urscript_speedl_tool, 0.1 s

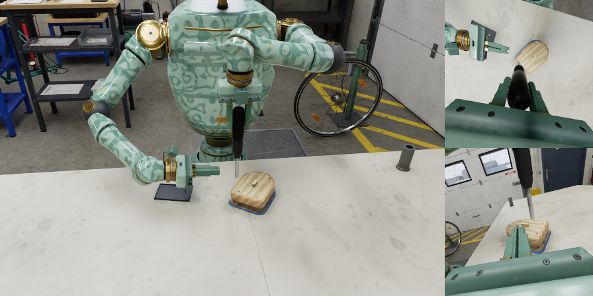R -18 653 913, 99 7 11, 11 0 -99, 2. L 45 470 882, 0 100 0, 99 0 11, 35. Camera 756, 0 53 85, 100 0 0

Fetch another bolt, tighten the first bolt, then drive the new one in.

speedl(in_tool([0.000, 0.000, 0.000, 0.00, 0.00, 0.00]), a=5) # right
rq_move(247) # right
speedl(in_tool([0.061, -0.093, -0.082, 0.00, 0.00, 0.00]), a=5) # left
rq_move(198) # left
